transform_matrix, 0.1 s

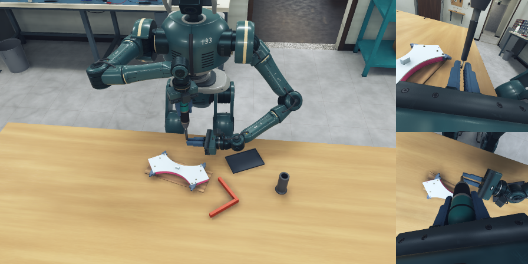R 333 -11 252, -1 0 -100, -48 88 0, 36. L 332 1 71, -3 -99 -10, -100 3 0, 8. Base. Camera 1281 192 1123, -69 -11 -72, -12 99 -4
right matrix: -0.877 -0.480 -0.010 0.333 -0.480 0.877 -0.001 -0.011 0.009 0.004 -1.000 0.252; gripper: 0.036
left matrix: 0.000 -1.000 -0.027 0.332 -0.100 0.027 -0.995 0.001 0.995 0.003 -0.100 0.071; gripper: 0.008
base: 0.000 0.000 0.000

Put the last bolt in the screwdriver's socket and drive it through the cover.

right matrix: -0.877 -0.480 -0.009 0.333 -0.480 0.877 -0.001 -0.010 0.009 0.004 -1.000 0.254; gripper: 0.026
left matrix: 0.000 -1.000 -0.027 0.331 -0.100 0.027 -0.995 0.005 0.995 0.003 -0.100 0.072; gripper: 0.009
